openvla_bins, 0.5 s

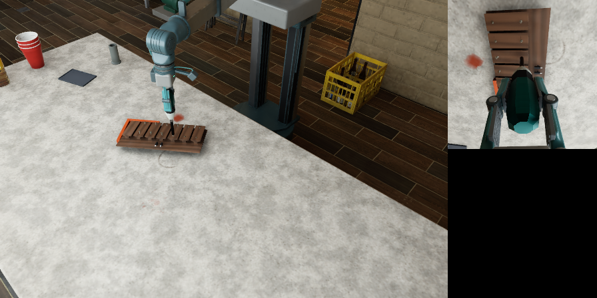R -187 -156 1279, 1 74 67, -13 66 -74, 33. Base. Camera 936, 0 -73 -68

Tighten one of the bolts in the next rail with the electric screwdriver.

128 128 128 128 128 128 40 128 128 128
